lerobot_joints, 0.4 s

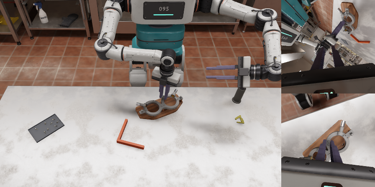R joints 75 12 -83 90 -104 94 -76, 433 0 62, -1 0 -100, 45 89 -1, 15. L joints 96 50 -110 65 -6 91 124, 479 183 267, -29 -92 -27, 71 -1 -70, 26. Torso joints 316. Base. Camera 1245 -138 984, -67 2 -74, 2 100 0
{"right_j1.pos": 75.4, "right_j2.pos": 11.9, "right_j3.pos": -83.1, "right_j4.pos": 90.4, "right_j5.pos": -104.2, "right_j6.pos": 94.2, "right_j7.pos": -76.4, "right_grip.pos": 12, "left_j1.pos": 96.3, "left_j2.pos": 50.2, "left_j3.pos": -110.0, "left_j4.pos": 64.8, "left_j5.pos": -6.0, "left_j6.pos": 91.2, "left_j7.pos": 124.1, "left_grip.pos": 21, "t1.pos": 315.8, "forward.pos": 0.0, "left.pos": 0.0, "turn_left.pos": 0.0}

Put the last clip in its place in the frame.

{"right_j1.pos": 74.7, "right_j2.pos": 12.0, "right_j3.pos": -83.7, "right_j4.pos": 90.2, "right_j5.pos": -104.9, "right_j6.pos": 93.2, "right_j7.pos": -76.6, "right_grip.pos": 10, "left_j1.pos": 96.3, "left_j2.pos": 50.2, "left_j3.pos": -110.0, "left_j4.pos": 64.8, "left_j5.pos": -5.9, "left_j6.pos": 91.2, "left_j7.pos": 124.0, "left_grip.pos": 21, "t1.pos": 315.8, "forward.pos": -0.1, "left.pos": 0.0, "turn_left.pos": 0.0}
